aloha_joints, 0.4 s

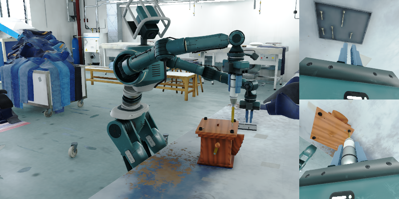R joints 114 30 -114 42 -68 98 -41, 602 -340 352, 0 0 -100, 77 -64 0, 31. L joints 70 20 -74 49 -110 84 119, 604 199 58, -1 0 -100, 100 3 -1, 11. Torso joints 387. Base. Camera 816 -1626 623, -41 88 -24, 91 42 -2
[1.219, 0.353, -1.291, 0.854, -1.914, 1.471, 2.069, 0.10, 1.997, 0.522, -1.994, 0.729, -1.180, 1.713, -0.717, 0.29, 0.387, 0.000, 0.000, 0.000]

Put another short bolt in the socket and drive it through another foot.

[1.173, 0.345, -1.300, 0.791, -1.923, 1.403, 2.022, 0.09, 1.979, 0.548, -2.026, 0.795, -1.165, 1.653, -0.690, 0.00, 0.390, 0.000, 0.000, 0.000]
